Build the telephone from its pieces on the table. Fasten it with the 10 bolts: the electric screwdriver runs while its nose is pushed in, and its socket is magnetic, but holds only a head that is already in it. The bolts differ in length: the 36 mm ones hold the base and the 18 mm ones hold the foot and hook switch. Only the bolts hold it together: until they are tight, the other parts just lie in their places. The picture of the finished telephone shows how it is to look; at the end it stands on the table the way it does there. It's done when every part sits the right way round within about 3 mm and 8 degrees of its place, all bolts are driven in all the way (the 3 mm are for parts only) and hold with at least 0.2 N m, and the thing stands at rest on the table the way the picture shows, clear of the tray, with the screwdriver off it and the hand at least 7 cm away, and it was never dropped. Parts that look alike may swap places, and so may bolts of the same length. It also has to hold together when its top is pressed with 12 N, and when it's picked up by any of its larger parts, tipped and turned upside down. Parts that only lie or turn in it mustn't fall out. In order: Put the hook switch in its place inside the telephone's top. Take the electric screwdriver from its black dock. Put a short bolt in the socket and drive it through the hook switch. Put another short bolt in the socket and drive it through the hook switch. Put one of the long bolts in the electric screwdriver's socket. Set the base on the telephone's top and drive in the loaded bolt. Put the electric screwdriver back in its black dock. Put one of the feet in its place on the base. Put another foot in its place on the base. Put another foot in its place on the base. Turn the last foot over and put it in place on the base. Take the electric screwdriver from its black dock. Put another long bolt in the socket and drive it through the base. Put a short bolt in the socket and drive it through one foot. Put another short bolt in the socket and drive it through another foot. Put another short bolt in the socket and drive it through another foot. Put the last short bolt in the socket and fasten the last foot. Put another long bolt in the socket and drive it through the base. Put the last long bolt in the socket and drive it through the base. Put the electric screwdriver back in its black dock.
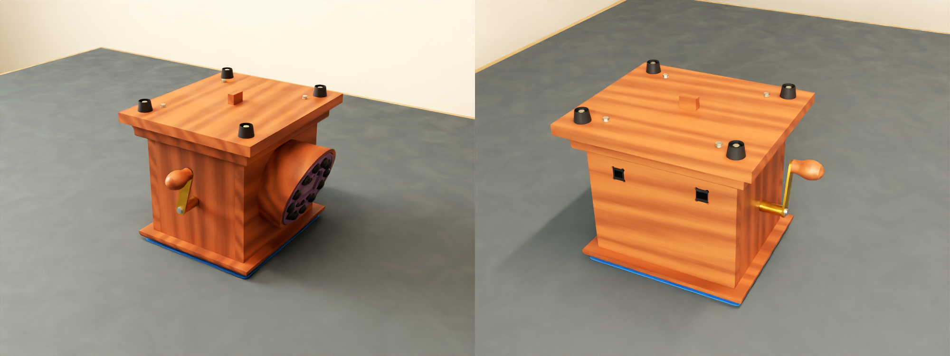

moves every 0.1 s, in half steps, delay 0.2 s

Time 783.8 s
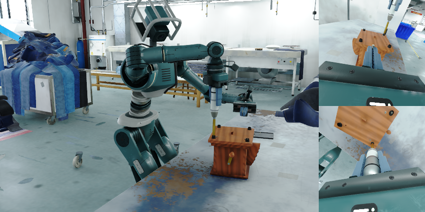C514 R555579575502600502543501410031e478531573 L595606631468509406405500532002e578606748

hold
hold
hold
hold
hold
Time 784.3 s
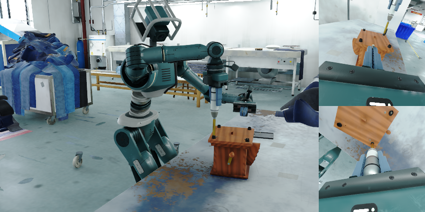C514 R555579575502600501543501410031e478531573 L595606631468509406405500532002e578606748

hold
hold
hold
hold
hold
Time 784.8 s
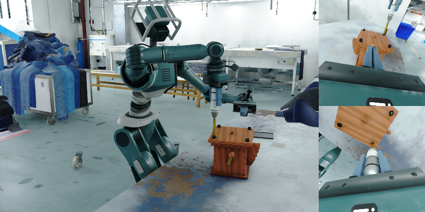C514 R555579575502600502543501410031e478532573 L595606631468509406405500532002e578606748

hold
hold
hold
hold
hold
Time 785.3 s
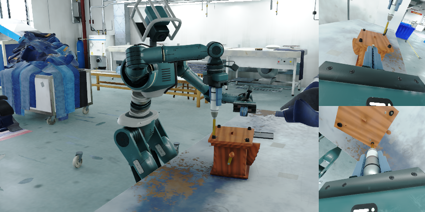C514 R555579575502600502543501410031e478532573 L595606631468509406405500532002e578606748

hold
hold
hold
hold
hold
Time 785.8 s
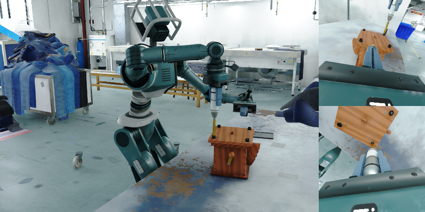C514 R555579575502600502543501410031e478531573 L595606631468509406405500532002e578606748

hold
hold
hold
hold
hold
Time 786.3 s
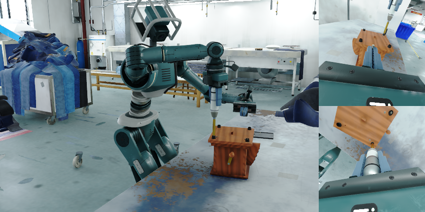C514 R554579574502600501543500410031e478531573 L595606631468509406405500532002e578606748

hold
hold
hold
hold
hold
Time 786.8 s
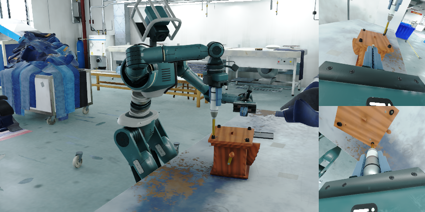C514 R554579575501600502543501410031e478531574 L595606631468509406405500532002e578606748

hold
hold
hold
hold
R499510494
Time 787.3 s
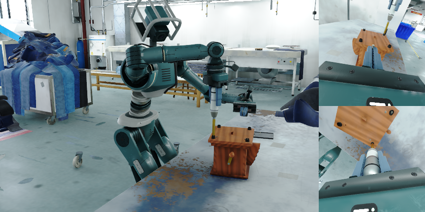C514 R554579575501600502543501410031e478531573 L595606631468509406405500532002e578606748

R498508496
hold
hold
hold
R499510494
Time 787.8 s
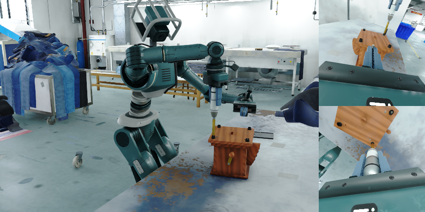C514 R554579574501600502543501410031e478531573 L595606631468509406405500532002e578606748

hold
hold
hold
hold
hold
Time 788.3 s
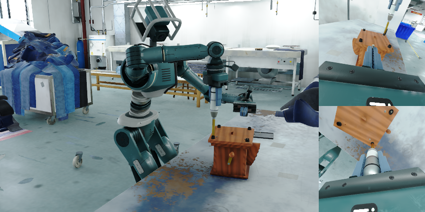C514 R554579574501600502543501410031e478531573 L595606631468509406405500532002e578606748

hold
hold
hold
R499508497
hold
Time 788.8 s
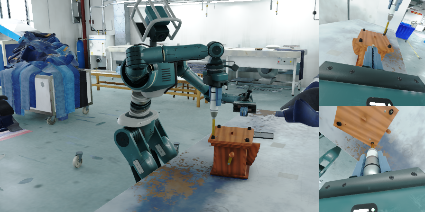C514 R554579574501600502543501410031e478531573 L595606631468509406405500532002e578606748

hold
hold
hold
R501510496
hold
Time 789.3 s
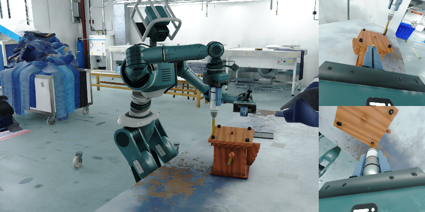C514 R554579574501600502543501410031e478531573 L595606631468509406405500532002e578606748

hold
hold
R499508494
hold
hold
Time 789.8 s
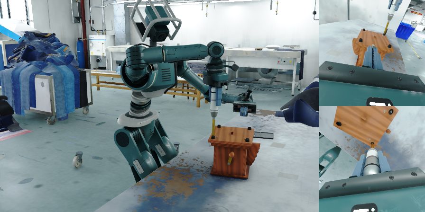C514 R554579574501600502543501410031e478531574 L595606631468509406405500532002e578606748

R499510497
hold
hold
hold
hold
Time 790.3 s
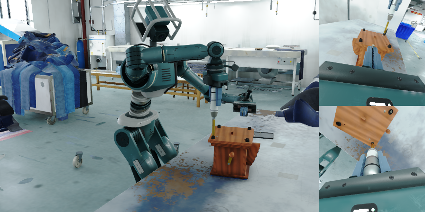C514 R554579574501600502543501410031e478532573 L595606631468509406405500532002e578606748

hold
hold
hold
hold
hold
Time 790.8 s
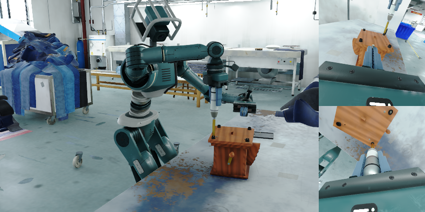C514 R554579574501600502543501410031e478532573 L595606631468509406405500532002e578606748

hold
hold
hold
hold
hold
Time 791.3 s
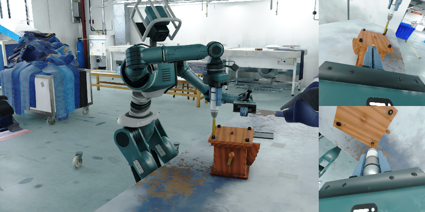C514 R554579574501600502543501410031e478532573 L595606631468509406405500532002e578606748

hold
hold
hold
hold
hold
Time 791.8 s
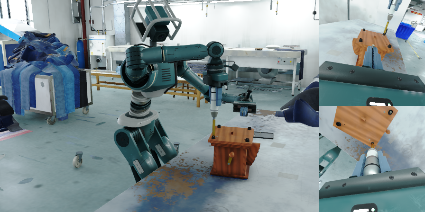C514 R554579574501600501543501410031e478532573 L595606631468509406405500532002e578606748

hold
hold
hold
hold
hold
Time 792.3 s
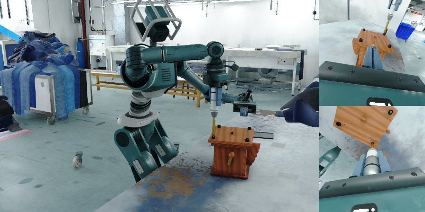C514 R554579574501600502543501410031e478532573 L595606631468509406405500532002e578606748

hold
hold
hold
hold
hold
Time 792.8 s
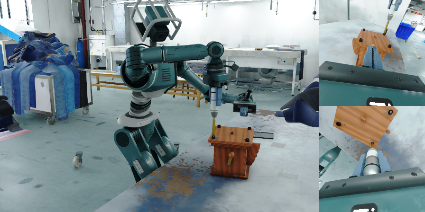C514 R554579574501600502543501410031e478532573 L595606631468509406405500532002e578606748

hold
hold
hold
hold
hold
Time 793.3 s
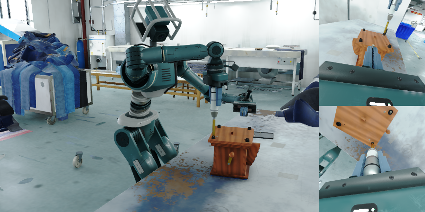C514 R554579574501600502543501410031e478532573 L595606631468509406405500532002e578606748

hold
hold
hold
hold
hold
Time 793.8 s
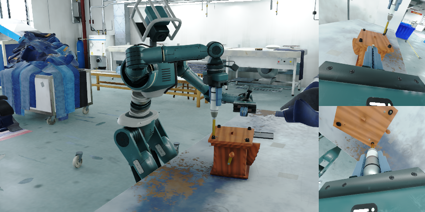C514 R554579574501600501543501410031e478532573 L595606631468509406405500532002e578606748

hold
hold
hold
hold
hold
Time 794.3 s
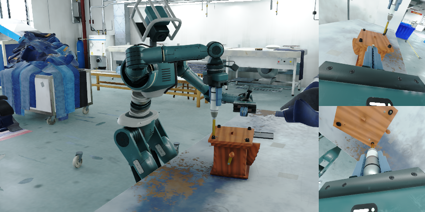C514 R554579574501600502543501410031e478532573 L595606631468509406405500532002e578606748

hold
hold
hold
hold
hold
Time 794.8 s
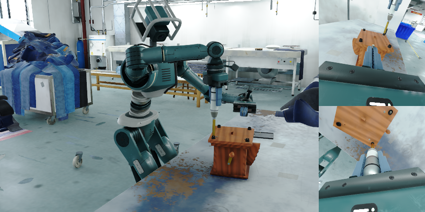C514 R554579574501600502543501410031e478532573 L595606631468509406405500532002e578606748

hold
hold
hold
hold
hold
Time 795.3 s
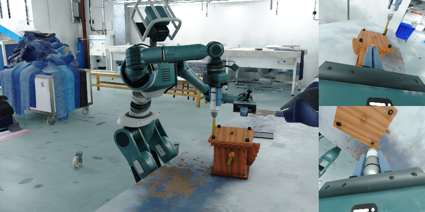C514 R554579574501600502543501410031e478532573 L595606631468509406405500532002e578606748

hold
hold
hold
hold
hold
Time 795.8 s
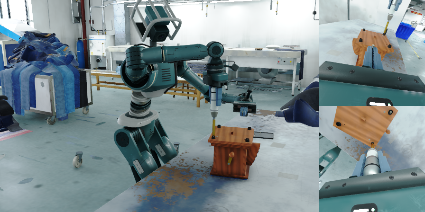C514 R554579574501600502543501410031e478532573 L595606631468509406405500532002e578606748

hold
hold
hold
hold
hold
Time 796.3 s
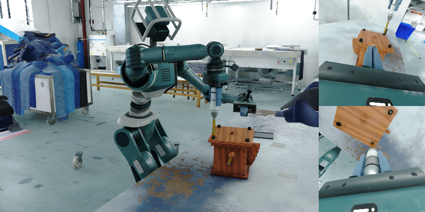C514 R554579574501600502543501410031e478532573 L595606631468509406405500532002e578606748

hold
hold
hold
hold
hold
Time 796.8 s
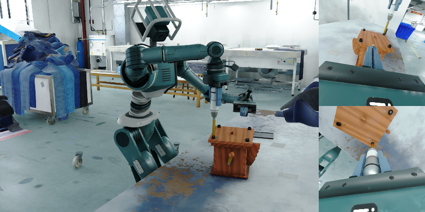C514 R554579574501600502543501410031e478532573 L595606631468509406405500532002e578606748

hold
hold
R498506499
R500504500
R500502500
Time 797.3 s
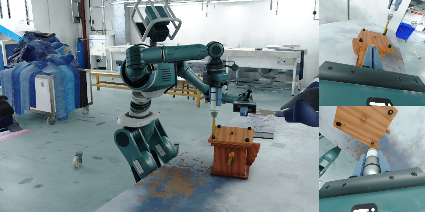C514 R554579574501600502543501410031e478532573 L595606631468509406405500532002e578606748

R500500500
R500498500
R500496500
R500494500
R502492501
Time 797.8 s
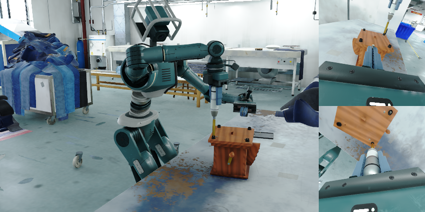C514 R554578574501600501543501410031e478531574 L595606631468509406405500532002e578606748

hold
hold
hold
hold
hold
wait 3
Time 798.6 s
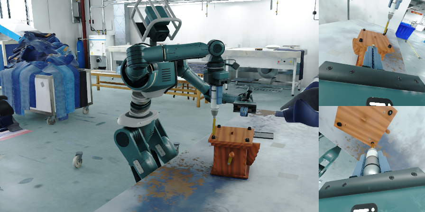C514 R555578574501600501543501410031e479531574 L595606631468509406405500532002e578606748

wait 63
R499500502
R499502502
R500502500
R500502500
hold
R500500500
hold
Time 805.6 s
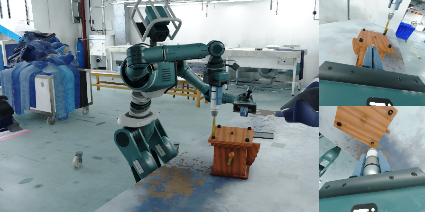C514 R555578574501600501543501410031e478531574 L595606631468509406405500532002e578606748

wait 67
R500502500
R500504500
R500506500
R500508500
R500508500
R500510500
R500512500
hold
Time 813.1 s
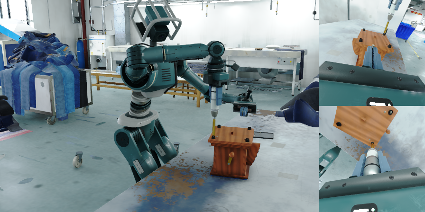C514 R555579574501600501543500410031e479531574 L595606631468509406405500532002e578606748

hold
R501510498
R501510498
hold
hold
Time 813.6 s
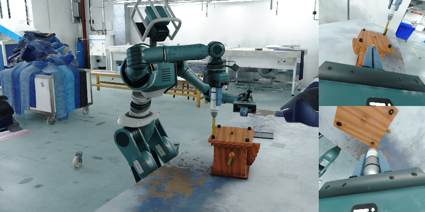C514 R555579574500600501543501410031e479531574 L595606631468509406405500532002e578606748

R501510498
hold
R499510497
hold
hold
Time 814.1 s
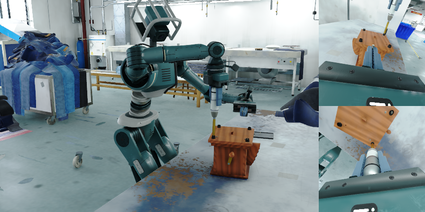C514 R555579575501600501543501410031e479531574 L595606631468509406405500532002e578606748

hold
R499512497
hold
R501510496
hold
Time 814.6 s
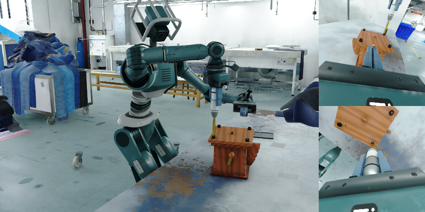C514 R555579575501600502543501410031e478532573 L595606631468509406405500532002e578606748

hold
hold
hold
hold
hold
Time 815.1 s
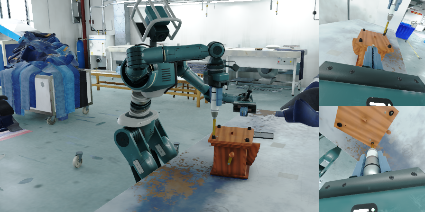C514 R555579575501600502543501410031e479532573 L595606631468509406405500532002e578606748

hold
hold
hold
hold
hold
